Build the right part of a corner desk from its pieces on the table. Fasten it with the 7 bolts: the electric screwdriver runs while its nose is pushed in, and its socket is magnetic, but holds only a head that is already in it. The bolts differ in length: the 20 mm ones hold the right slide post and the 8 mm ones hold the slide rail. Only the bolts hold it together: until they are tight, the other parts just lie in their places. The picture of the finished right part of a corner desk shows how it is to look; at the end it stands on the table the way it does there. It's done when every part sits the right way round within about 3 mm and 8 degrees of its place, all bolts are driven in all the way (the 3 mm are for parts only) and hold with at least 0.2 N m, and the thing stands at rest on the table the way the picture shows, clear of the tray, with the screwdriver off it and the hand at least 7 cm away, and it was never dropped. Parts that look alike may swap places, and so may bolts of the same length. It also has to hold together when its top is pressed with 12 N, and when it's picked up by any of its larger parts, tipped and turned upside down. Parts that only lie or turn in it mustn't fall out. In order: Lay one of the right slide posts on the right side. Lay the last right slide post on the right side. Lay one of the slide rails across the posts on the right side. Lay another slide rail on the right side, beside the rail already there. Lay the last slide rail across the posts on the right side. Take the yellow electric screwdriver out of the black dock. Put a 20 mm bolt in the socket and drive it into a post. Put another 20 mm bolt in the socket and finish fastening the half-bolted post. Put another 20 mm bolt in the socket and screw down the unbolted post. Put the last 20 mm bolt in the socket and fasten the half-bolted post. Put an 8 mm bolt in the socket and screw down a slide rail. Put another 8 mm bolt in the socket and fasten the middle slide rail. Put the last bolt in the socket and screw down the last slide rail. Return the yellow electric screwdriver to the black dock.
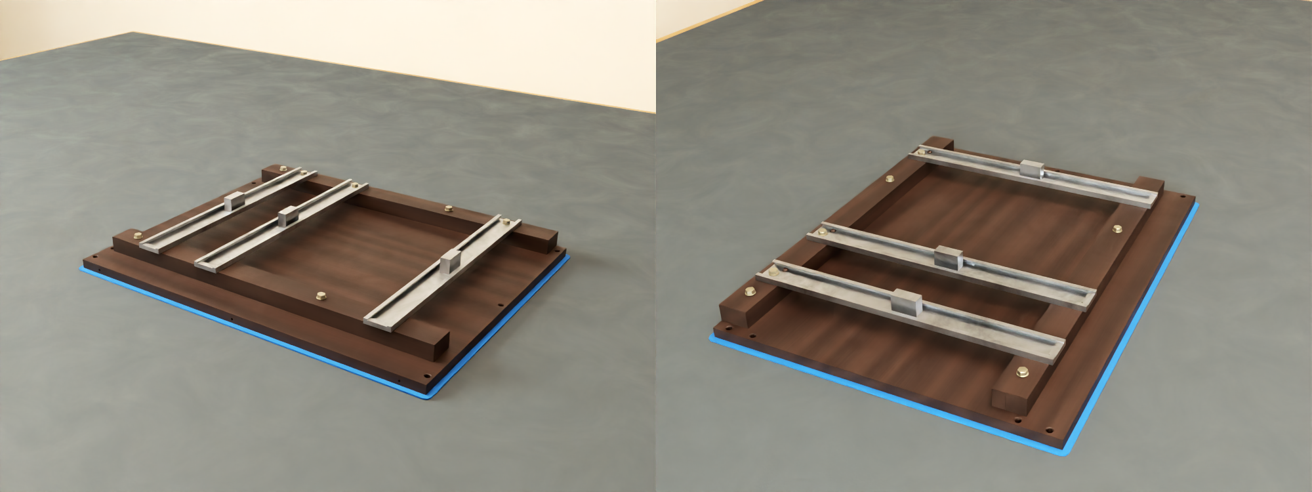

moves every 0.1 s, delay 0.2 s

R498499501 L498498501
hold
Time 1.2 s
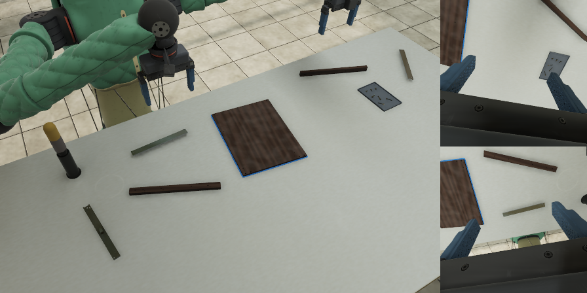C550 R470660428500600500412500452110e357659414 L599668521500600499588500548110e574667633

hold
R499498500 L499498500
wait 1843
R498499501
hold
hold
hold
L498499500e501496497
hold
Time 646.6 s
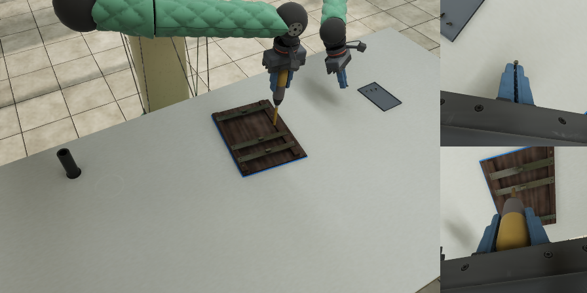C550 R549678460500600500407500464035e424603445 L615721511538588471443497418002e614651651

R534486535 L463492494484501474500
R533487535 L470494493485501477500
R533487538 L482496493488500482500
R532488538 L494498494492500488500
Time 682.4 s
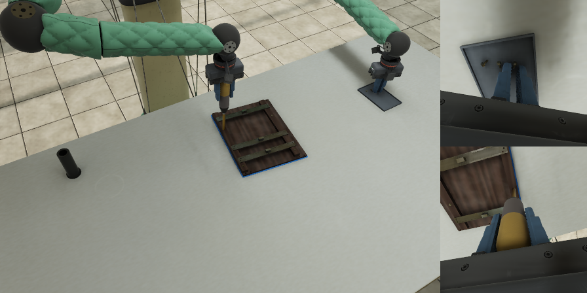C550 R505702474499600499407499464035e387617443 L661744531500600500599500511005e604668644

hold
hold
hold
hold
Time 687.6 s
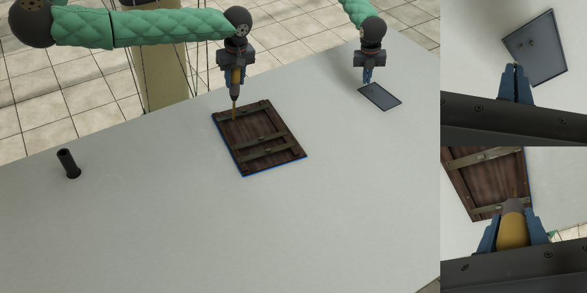C550 R516689477500600500407500464035e397612442 L643729527518597486594479473002e607661658

R545479518 L465489490499528480500
R544480518500500499500 L466489490501526479500
R543480517 L467490491502525478500
R544481518 L467491491503525476500
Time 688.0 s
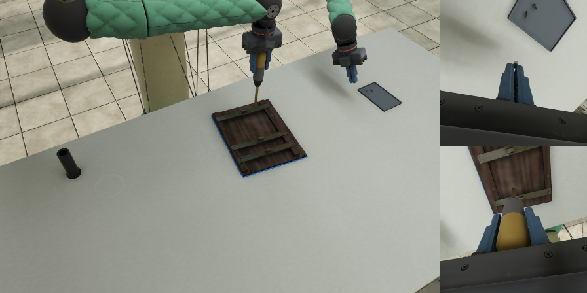C550 R538679485499600500407499464035e422609445 L627725522539588471561452437002e608657663

R546482518 L468492491505524475500
R547484518 L469491490506522475500
R546485518 L470491489507520474500
R545487517 L471491490508519474500
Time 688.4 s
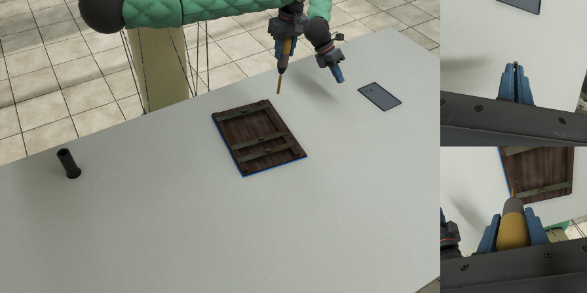C550 R558672493500600500407500464035e442606452 L613722518555573459515444419002e608658661

R546488516 L470492491509518473500
R545490517 L472492491509517472500
R542492518 L474493490510515471500
R534496516 L478494489511513472500
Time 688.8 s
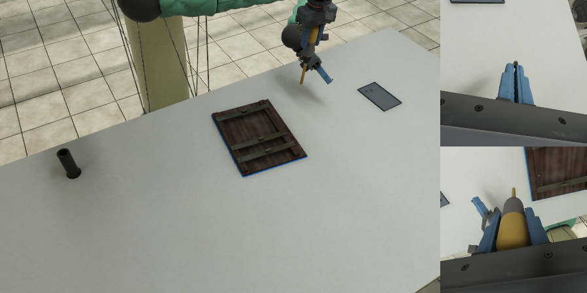C550 R576668499500600500407500464035e457605459 L603719514566557451476455414002e607661657

R523500511 L482495488511511473500
R512502505 L488497489509508477500
L496497491506505484500
L499498495503503491500
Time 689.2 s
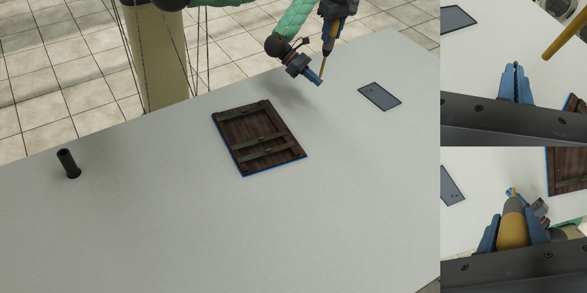C550 R592668506500600500407500464035e472604469 L593717508576534444444490418002e605667647

hold
hold
L500498501
hold
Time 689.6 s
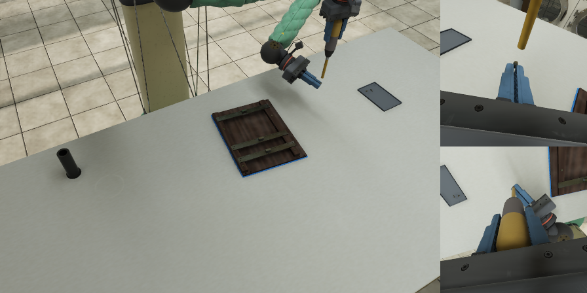C550 R593668506500600500407500464035e472604469 L593717506577527443441500420002e605667646

hold
hold
hold
L498498500
hold
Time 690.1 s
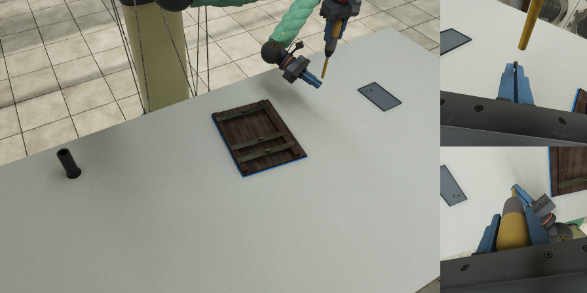C550 R593668506500600500407500464035e472604469 L593717506577528443441500420002e605667646

R499497501
hold
hold
hold
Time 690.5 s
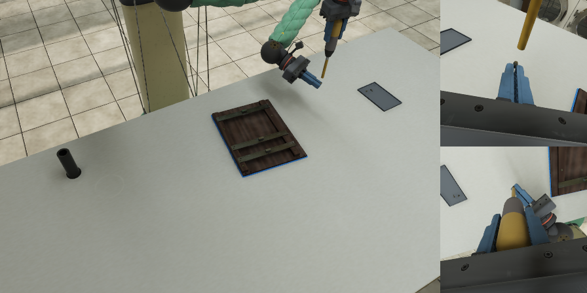C550 R593668506500600500407500464035e472604469 L593717506577528443441499420002e605667646

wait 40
R498501501 L499499501499500498500
R499506501 L499499501498500497500
R499509501
R499508501 L499498500500500499500
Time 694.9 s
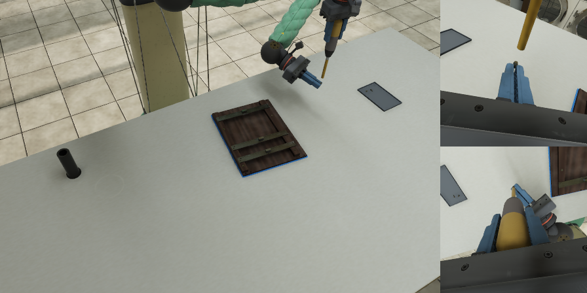C550 R593669506500600500407500464035e472604469 L593717506577527443441500420002e605667646

R498504501 L499498500500500499500
L498497500
hold
hold
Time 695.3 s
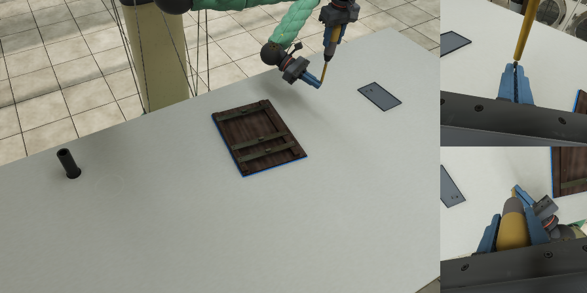C550 R593673506500600500407500464035e472607469 L593717506578524442441500420002e604668646

hold
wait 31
R499499500
R498500499
hold
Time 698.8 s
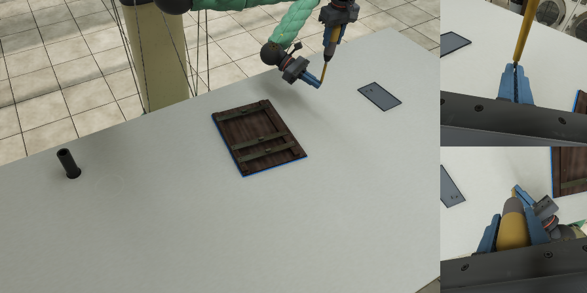C550 R593673506500600500407500464035e472607469 L593717506578524442441500420002e604668646

R498499500
R498499500
R498500500
R499500500
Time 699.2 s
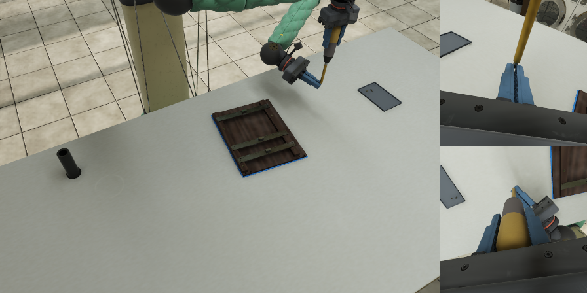C550 R593674506500600500407500464035e472607469 L593717506578524442441500420002e604668646

R499502500
R499502501
R499503501 L499497500499500499508
R498502501 L500496500496500494500
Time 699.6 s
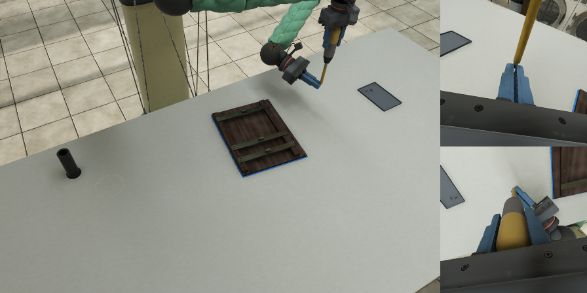C550 R593675506500600500407500464035e472607469 L593717506578525442441500420002e604668646

R497502501 L500496500492500489500
L500496500490500486500e493508493
R497502500 L499496500490500487500
L499496500493500491500
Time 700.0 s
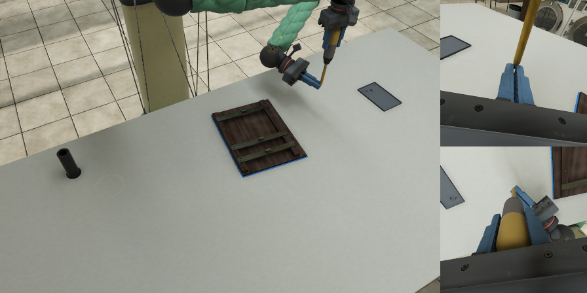C550 R593675506500600500407501464035e472608469 L594717506580513441441500420002e602670645

R498501500
R499499501
R498498501
R498497501 L499497501
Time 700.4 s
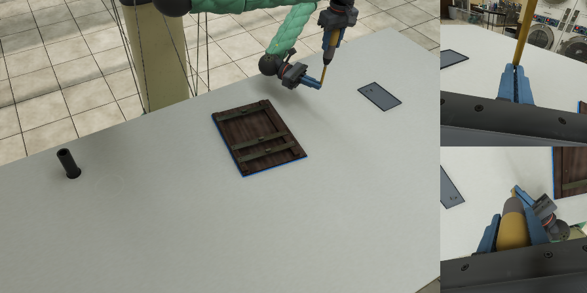C550 R593676506501600500407501464035e472608469 L594717506580501440440500420003e601671644

hold
R498498500
L499498500
hold
hold
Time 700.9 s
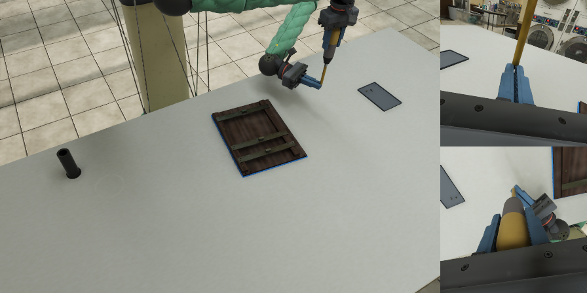C550 R593675506501600500407501464035e472608469 L594717506580500440440500420002e601671644

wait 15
L499497501500500500514
L499498501500500500511
hold
hold
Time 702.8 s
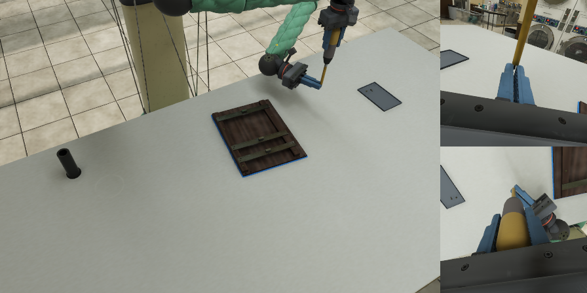C550 R593675506500600500407500464035e472608469 L594717506580500440440500420016e601671644

hold
hold
hold
hold
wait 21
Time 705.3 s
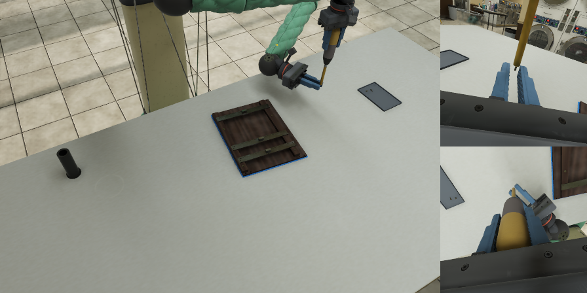C550 R593675506500600500407500464035e472608470 L594717506580500440440500420013e601671644

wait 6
L497498501
L494498503
R496495499 L492497508
R492491495 L492494514
R485487488 L498492518498499504503
R475488479 L510493517494499515500
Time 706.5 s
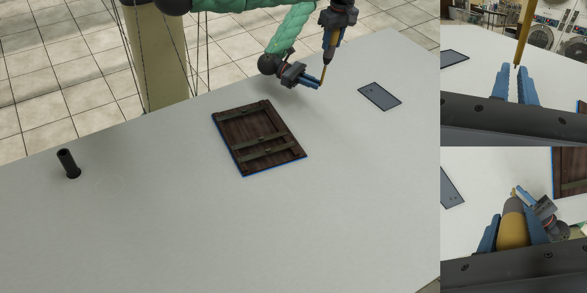C550 R593675506500600500407500464035e472607469 L592717507580501440440500420013e601671645

R467491471 L519495514489498525500
R463495466 L523498512487496530495e511481519
R462498465 L525500510487494531500
R463500467 L526501508488493531500
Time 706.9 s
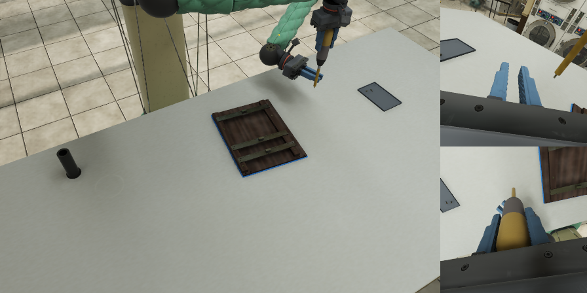C550 R584672497500600500407500464035e462605462 L596715514580511441444482420016e604667653

R462502467 L527502508488491531497
R462503468 L527502509488489530500
R462504466 L526503509489487530500
R462505466 L525502508490485529500
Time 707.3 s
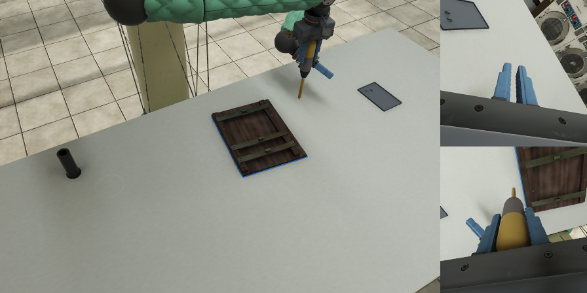C550 R566673480500600500407500464035e441605451 L609716518574540446475442423009e608657663

R462507465 L525503507490483529500e506489503
R463508467 L525503507492483528500
R463509467 L526501507493481527500
R463511468 L526502508494479527500
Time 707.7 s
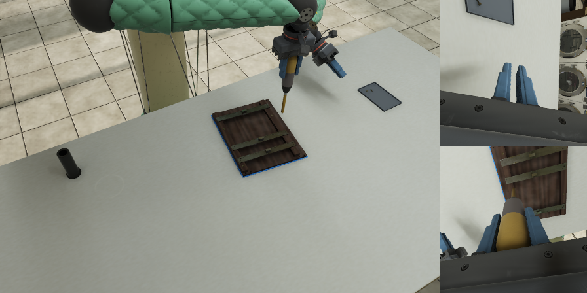C550 R551677466500600500407500464035e424606446 L620718522564561453520428433009e611651667

R464513469 L524502507494478526500
R464513469 L524502506496476525500
R464514469 L523503505497475524500
R467516470 L522503505498475522500
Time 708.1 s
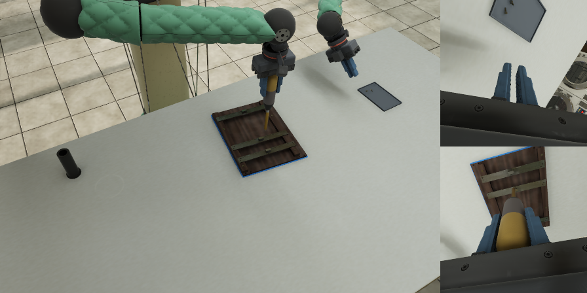C550 R536683451500600500407500464035e408608443 L632719524548580464565440454009e612649667

R470518474 L522504507500474522500
R477518481 L522504507501473521500
R484517487 L523504506503472520500
R492513494 L522505506504472518500
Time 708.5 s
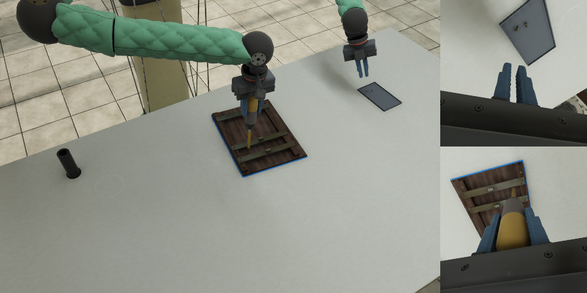C550 R524690440500600500407500464035e399610442 L640721526532591476591463482009e611651665

R495509497 L520506505506471517500
L518507505507472515500
L515507504507476512500
L510508503505485507500
